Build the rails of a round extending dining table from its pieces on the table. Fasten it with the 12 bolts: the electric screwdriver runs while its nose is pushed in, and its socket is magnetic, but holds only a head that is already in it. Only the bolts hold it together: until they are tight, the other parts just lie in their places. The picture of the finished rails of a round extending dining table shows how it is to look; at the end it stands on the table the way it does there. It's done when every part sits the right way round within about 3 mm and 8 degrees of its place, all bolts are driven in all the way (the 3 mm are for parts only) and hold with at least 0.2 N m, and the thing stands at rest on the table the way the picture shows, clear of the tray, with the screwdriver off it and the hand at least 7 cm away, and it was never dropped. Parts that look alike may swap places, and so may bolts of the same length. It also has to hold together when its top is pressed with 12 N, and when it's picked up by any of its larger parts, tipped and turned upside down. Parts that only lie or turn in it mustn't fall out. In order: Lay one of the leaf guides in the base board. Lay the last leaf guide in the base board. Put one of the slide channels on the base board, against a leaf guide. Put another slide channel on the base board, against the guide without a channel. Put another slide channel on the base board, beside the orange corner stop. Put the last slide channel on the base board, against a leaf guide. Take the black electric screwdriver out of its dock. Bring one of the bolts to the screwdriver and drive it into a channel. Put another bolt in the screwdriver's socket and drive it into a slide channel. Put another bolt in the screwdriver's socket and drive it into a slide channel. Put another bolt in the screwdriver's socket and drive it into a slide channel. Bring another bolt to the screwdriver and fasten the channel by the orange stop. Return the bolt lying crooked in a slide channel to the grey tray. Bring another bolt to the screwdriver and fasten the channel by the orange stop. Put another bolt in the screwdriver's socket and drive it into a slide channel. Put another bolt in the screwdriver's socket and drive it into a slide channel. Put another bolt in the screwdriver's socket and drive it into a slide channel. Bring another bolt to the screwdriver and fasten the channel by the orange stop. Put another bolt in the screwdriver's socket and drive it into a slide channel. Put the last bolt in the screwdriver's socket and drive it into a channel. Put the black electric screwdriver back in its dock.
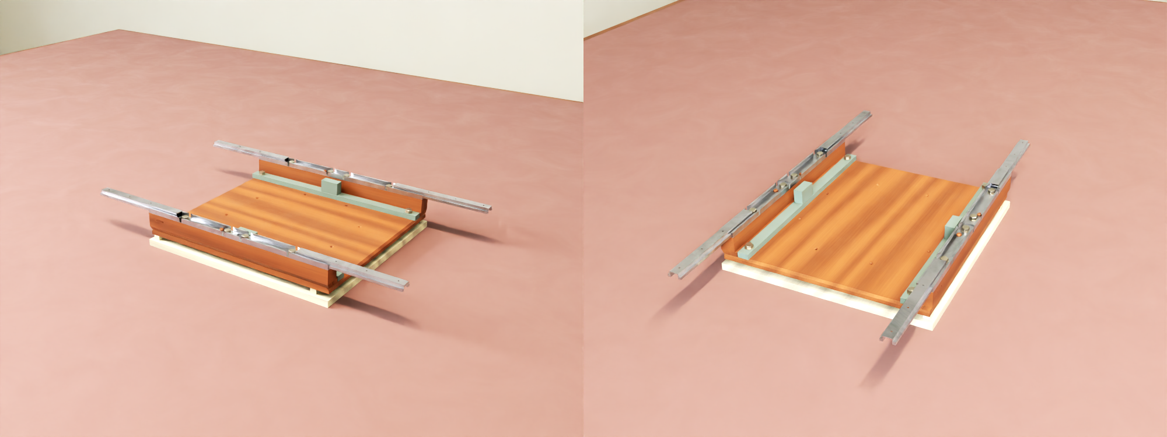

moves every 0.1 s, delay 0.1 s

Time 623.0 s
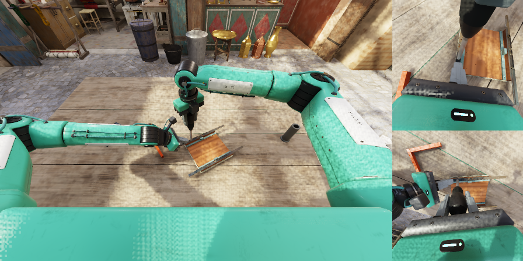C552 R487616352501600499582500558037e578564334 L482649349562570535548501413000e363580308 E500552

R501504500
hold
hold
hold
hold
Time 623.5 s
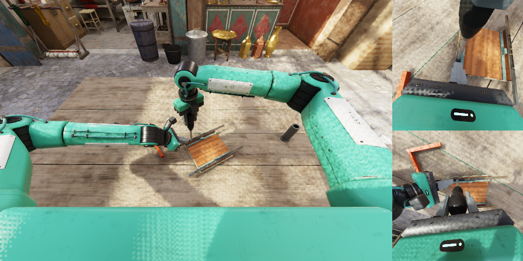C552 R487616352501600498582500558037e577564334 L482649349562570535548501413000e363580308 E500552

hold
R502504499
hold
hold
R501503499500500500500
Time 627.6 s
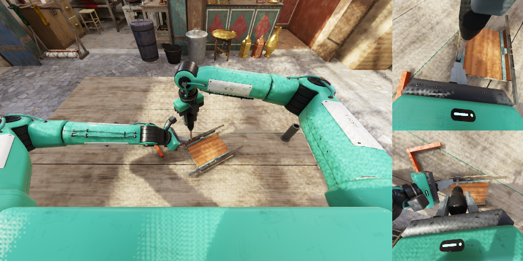C552 R487616352501600499582500558037e577567334 L482649349562570535548501413000e363580308 E500552

hold
hold
hold
hold
hold
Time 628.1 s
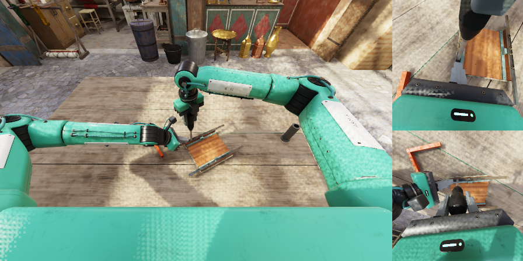C552 R487616352501600499582500558037e577567334 L482649349562570535548501413000e363580308 E500552

hold
hold
hold
hold
hold
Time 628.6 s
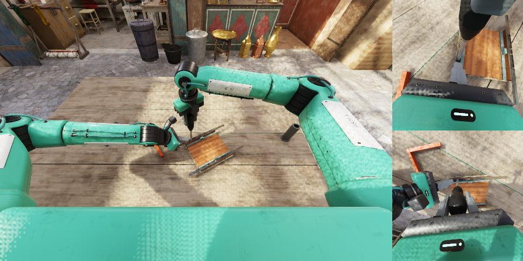C552 R487616352501600499582500558037e577567334 L482649349562570535548501413000e363580308 E500552

hold
hold
hold
hold
hold
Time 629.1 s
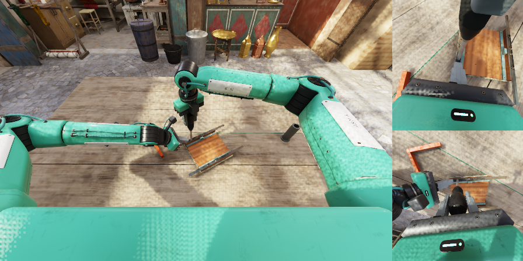C552 R487616352501600499582500558037e577567334 L482649349562570535548501413000e363580308 E500552

hold
hold
hold
hold
hold
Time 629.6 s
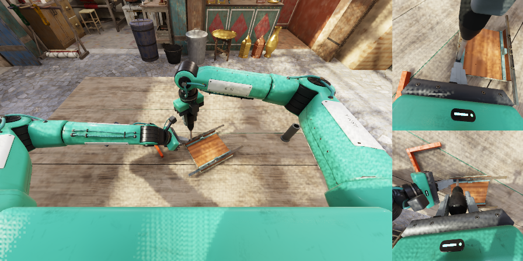C552 R487616352501600499582500558037e577567334 L482649349562570535548501413000e363580308 E500552

hold
hold
hold
hold
hold
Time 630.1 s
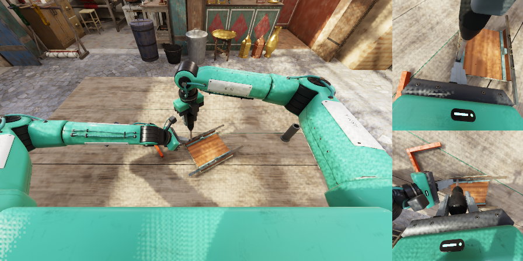C552 R487616352501600499582500558037e577567334 L482649349562570535548501413000e363580308 E500552

hold
hold
hold
hold
hold
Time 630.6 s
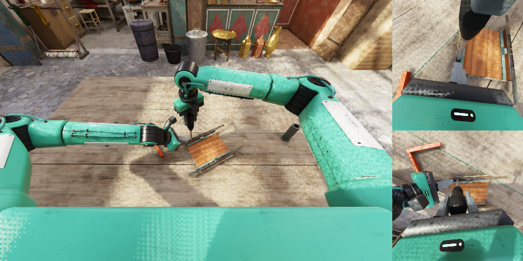C552 R487616352501600499582500558037e577567334 L482649349562570535548501413000e363580308 E500552

hold
hold
hold
hold
hold
